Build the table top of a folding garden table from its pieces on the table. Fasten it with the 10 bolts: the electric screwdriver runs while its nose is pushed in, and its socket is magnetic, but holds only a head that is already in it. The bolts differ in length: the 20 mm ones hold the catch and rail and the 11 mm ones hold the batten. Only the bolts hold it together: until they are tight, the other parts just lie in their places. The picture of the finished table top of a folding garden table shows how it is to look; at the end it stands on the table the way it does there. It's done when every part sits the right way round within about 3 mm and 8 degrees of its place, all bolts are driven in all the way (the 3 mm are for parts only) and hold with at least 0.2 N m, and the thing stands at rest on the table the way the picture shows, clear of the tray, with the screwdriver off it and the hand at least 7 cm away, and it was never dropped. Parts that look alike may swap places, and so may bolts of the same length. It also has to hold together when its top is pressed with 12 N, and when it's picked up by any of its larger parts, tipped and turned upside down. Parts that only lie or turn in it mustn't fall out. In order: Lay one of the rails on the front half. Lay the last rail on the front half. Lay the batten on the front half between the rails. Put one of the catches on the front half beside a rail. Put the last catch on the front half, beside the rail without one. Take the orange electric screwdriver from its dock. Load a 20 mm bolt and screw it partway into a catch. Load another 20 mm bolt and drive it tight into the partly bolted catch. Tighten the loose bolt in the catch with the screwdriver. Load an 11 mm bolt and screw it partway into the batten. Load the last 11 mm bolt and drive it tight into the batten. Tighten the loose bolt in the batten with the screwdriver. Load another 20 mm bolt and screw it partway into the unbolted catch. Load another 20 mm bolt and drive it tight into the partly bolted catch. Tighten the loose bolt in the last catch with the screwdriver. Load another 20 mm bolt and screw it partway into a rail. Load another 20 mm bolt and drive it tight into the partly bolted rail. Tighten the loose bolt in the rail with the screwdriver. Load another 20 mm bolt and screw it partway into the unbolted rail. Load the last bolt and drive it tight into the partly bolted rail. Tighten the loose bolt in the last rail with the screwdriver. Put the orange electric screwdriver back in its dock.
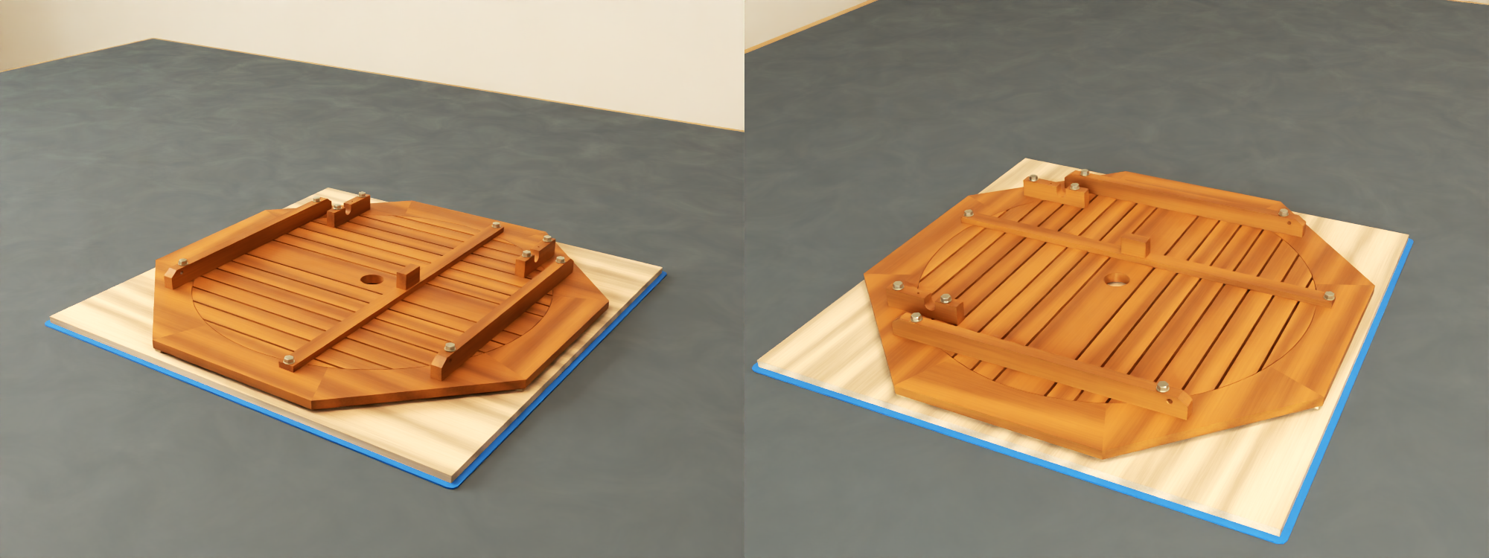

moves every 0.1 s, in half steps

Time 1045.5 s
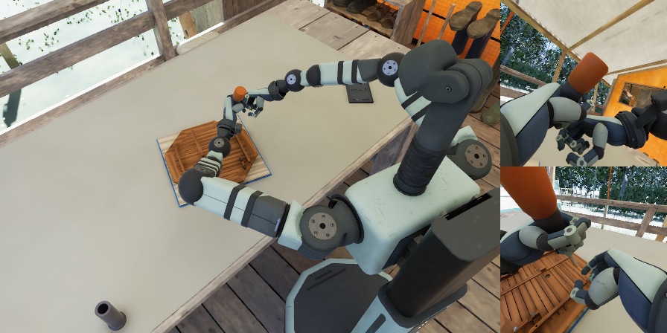C551 R484713477451572450430501571005t514526591i515553592m505536562r492534555e588655455 L487694478580501560554542427000t529447587i516469559m504470558r491472553e459674376

R496498498 L419500534490468481500
R500498498 L419500534488470482500
L419498536488470482500
L420498538488470480500
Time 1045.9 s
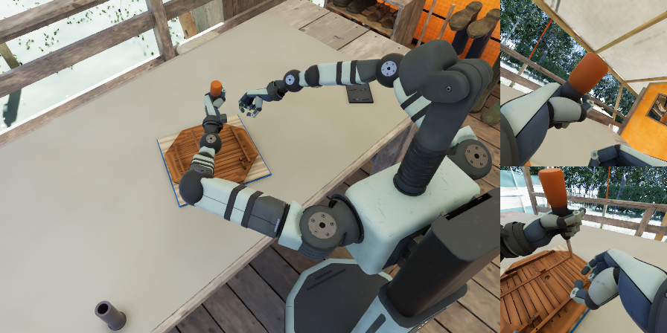C551 R483713477450572451431502572005t514526591i515553592m505536562r492534555e587655454 L468695486564495576574527439000t529447587i516469559m505470558r492472553e459675376

L420500540488470480500
L418500538488470482500
L421498534488470482500
L425498531488470482500
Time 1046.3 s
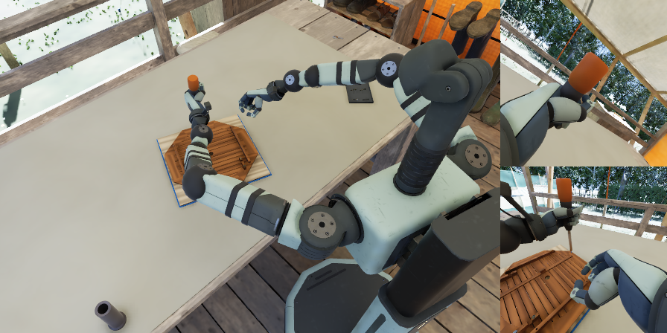C551 R483713477451572451431502572005t514526591i515553592m505536562r492534555e587655454 L447695496543493590590509457000t529447587i516469559m505470558r492472553e460676380

L436504528490476485500r500490492
L451510524491482489500m501491490
L472522517493488493500
L489528509496492498500
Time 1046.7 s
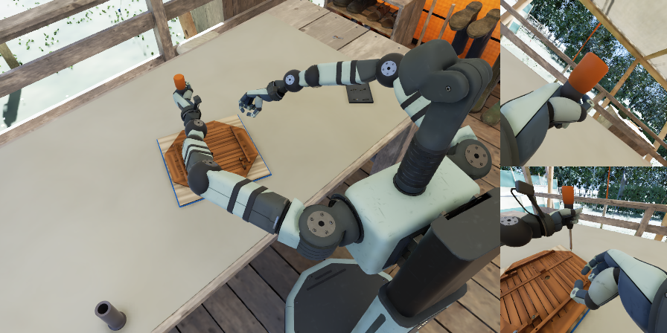C551 R483713477451572451431502572005t514526591i515553592m505536562r492534555e587655454 L437698500533494594595500467000t529447587i516469559m505470558r492472552e463678385

L500528502
L504518499
L504508497
hold
